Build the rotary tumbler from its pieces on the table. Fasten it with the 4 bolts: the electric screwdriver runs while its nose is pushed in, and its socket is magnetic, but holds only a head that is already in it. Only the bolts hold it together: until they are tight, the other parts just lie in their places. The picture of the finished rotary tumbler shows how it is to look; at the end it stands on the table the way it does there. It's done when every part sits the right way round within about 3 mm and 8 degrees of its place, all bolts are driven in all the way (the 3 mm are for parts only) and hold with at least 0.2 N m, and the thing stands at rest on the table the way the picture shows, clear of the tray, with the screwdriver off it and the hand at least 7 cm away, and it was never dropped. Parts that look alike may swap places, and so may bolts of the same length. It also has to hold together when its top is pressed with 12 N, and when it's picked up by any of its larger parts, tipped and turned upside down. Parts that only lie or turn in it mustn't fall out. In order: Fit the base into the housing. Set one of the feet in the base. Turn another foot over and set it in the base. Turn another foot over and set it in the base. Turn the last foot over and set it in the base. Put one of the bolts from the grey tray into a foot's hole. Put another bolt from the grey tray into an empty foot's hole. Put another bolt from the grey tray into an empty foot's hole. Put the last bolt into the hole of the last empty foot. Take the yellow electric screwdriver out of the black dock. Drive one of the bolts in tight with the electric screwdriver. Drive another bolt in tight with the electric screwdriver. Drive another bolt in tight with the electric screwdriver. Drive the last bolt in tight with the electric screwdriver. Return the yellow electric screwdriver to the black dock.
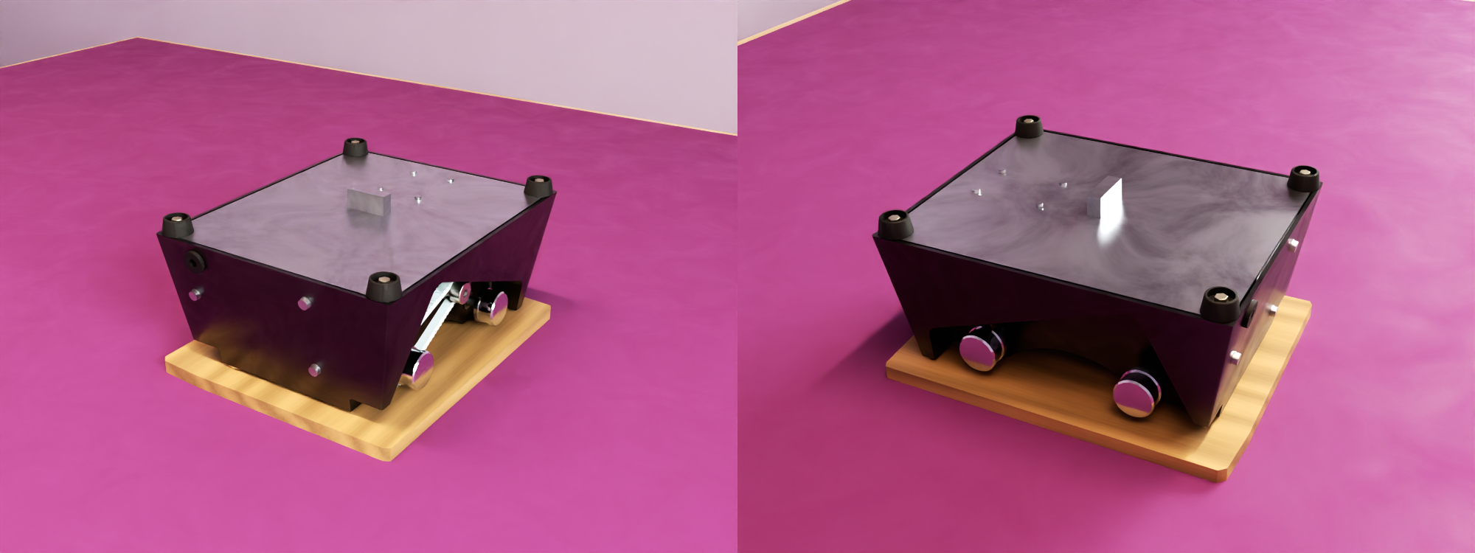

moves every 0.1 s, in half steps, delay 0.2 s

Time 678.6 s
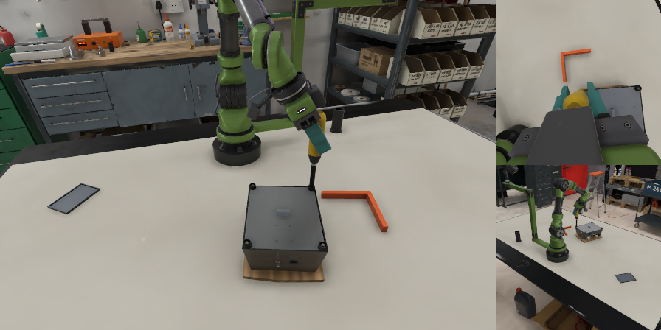C533 R541575380551586499500499400034e492496449

hold
hold
hold
hold
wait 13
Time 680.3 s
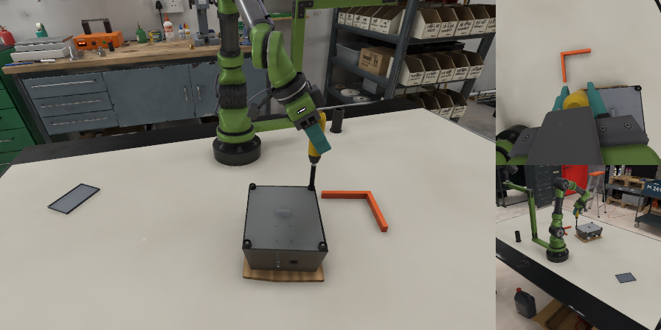C533 R541575380551586499500499400034e492496449

hold
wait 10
R501504502
R501500502
R501500502
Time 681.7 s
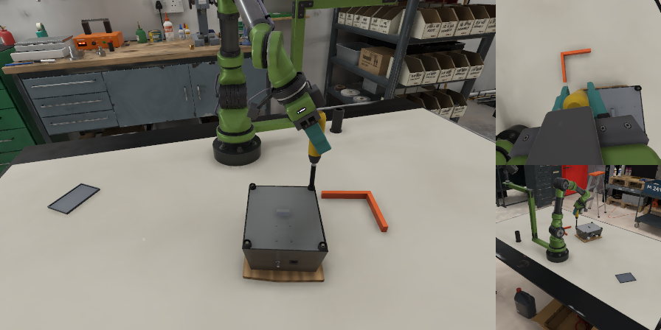C533 R541575380551586499500499400034e492496449

R501500502
R500498503
R500498503
R500496503
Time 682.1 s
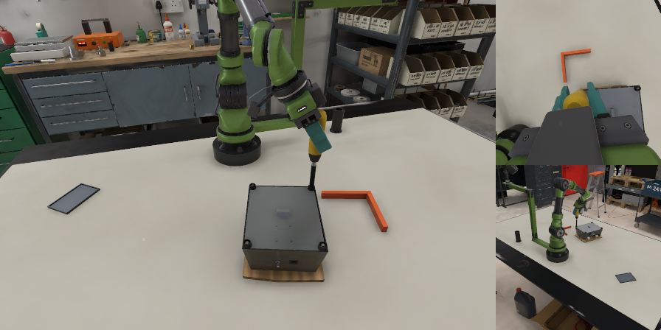C533 R541574380551586499500499400034e492496449

hold
R498492501
hold
R501490502
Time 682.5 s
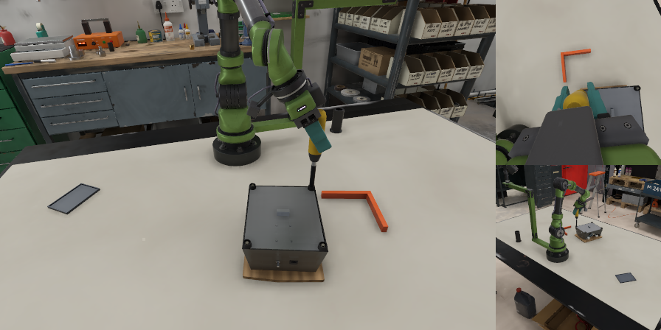C533 R541574380551586499500499400034e492496450

R501490502
R500480500
R502472503500498500500
R515476524500490500500
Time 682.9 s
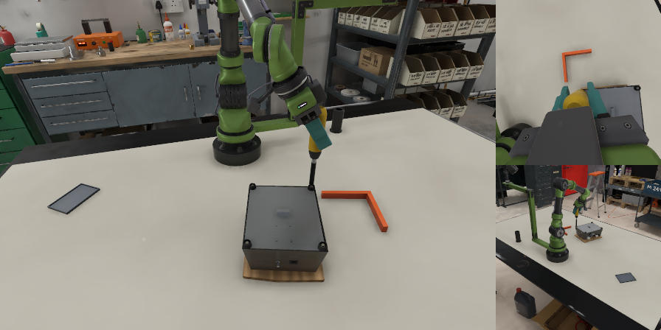C533 R541572380550586500500500400034e492496450

R527486547499482498500
R535494566499474498500
R541500577502468499500
R543500580502464499500
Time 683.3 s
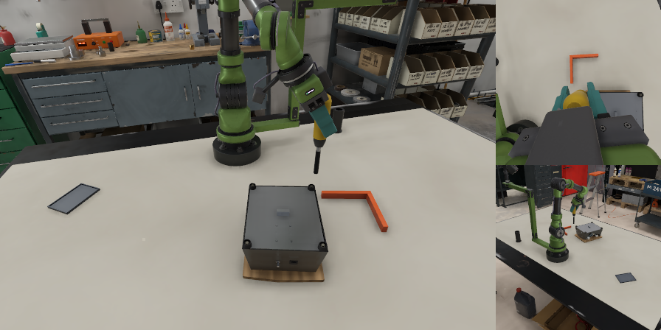C533 R545568387551586504510499400034e492496454

R540498579500464497500
R538498576500464497500
R538498573502464496500
R540500572503464498500
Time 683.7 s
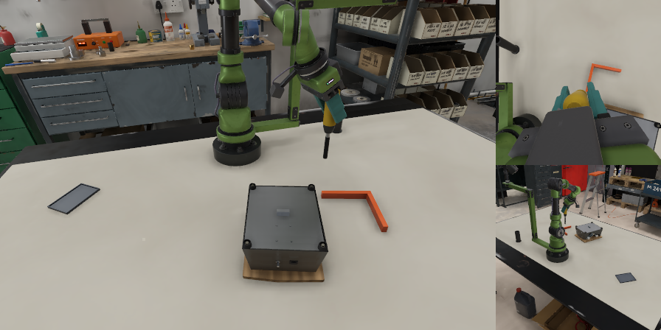C533 R554568405549585518536499407034e493495460

R540498572502464499500
R540498572502464499500
R541498577502464499500
R541498577502464499500
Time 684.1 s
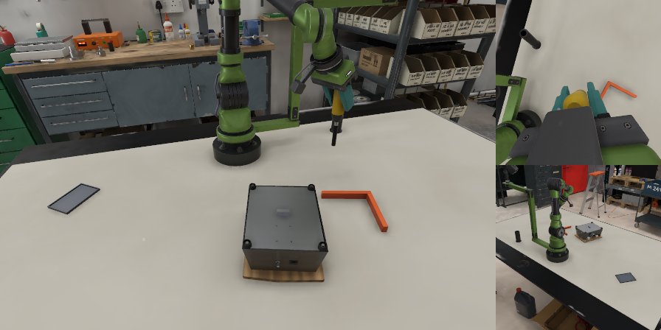C533 R563568421543585532560500420034e493495461

R538498576500464497500
R536498577502464496500
R538496579503464498500
R538496579503464500500
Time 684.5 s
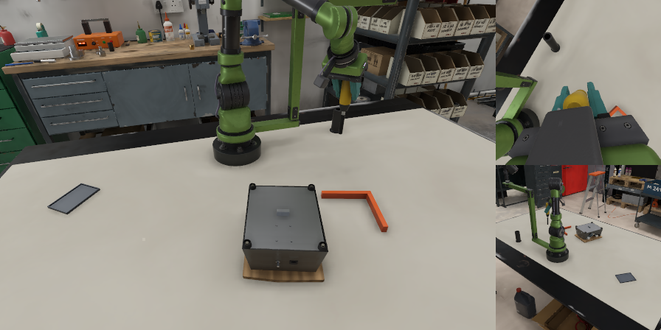C533 R572568438533584543580499440034e495495459

R533496580502466499500
R533498580502466499500
R535498583503464498500
R538500583503464498500
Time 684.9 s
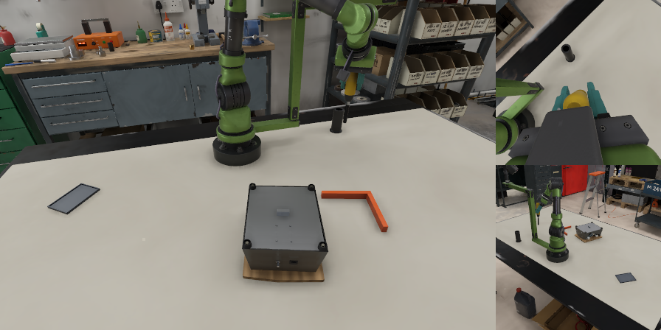C533 R580568456521583552593500463034e499496454

R537500582502468499500
R526502580504472499500
R514504577504476499500
R505506575504482499500
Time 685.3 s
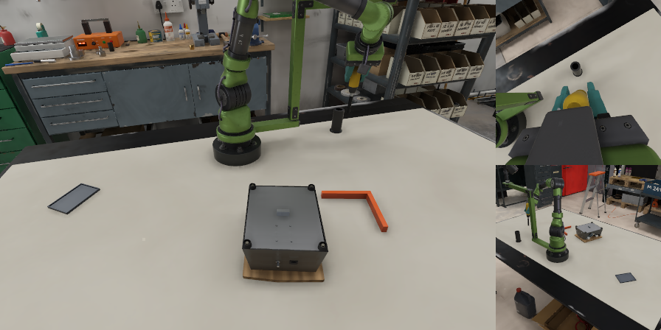C533 R588568475506582557599500489034e508499446

R500508574504484499500
R495516568504486499500
R493524555500490500500
R494538536494496499500
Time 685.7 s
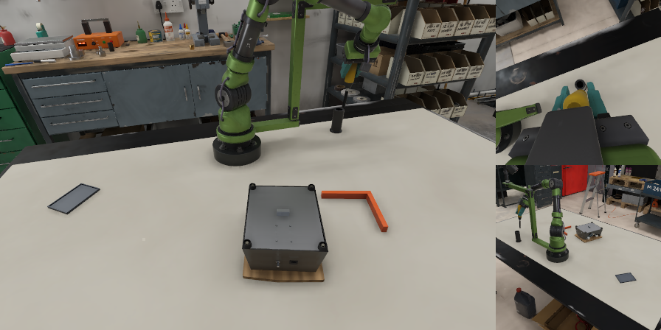C533 R589570491498580560600500504034e516501444

R498550521489498498500
R498554514487500499500
R498552511487500499500
R499548508492500499500
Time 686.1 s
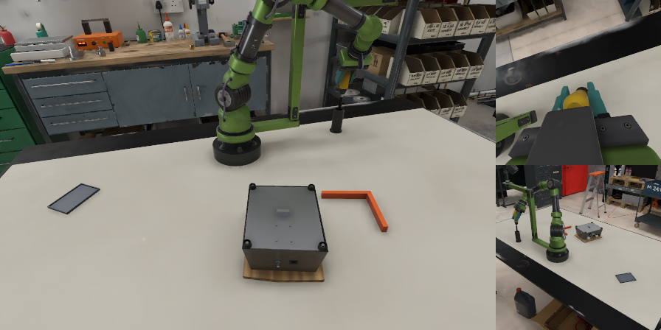C533 R588580499496583556600499507034e520503445

R499542506494500499500
R500536500
R499528498
R500514500
